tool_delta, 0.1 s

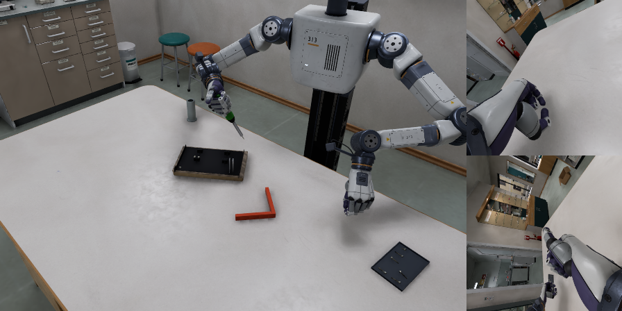R -2 517 1003, 74 -17 -65, -54 42 -73, 0, tips 54 100 78, 23 34 62, 5 30 66, -11 33 71, -28 43 75. L 348 788 788, -13 99 -3, 11 4 99, 0, tips 17 -36 106, 18 -58 108, 6 -43 73, -10 -40 65, -21 -40 59. Base. Camera 856, 0 59 81, 100 0 0

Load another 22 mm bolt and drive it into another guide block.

R490457472516487483500t500500500i499502499m500502496r500501497l500500499 L452471490483490514501t500501500i501499500m500499501r500500502l500500501 B500500500
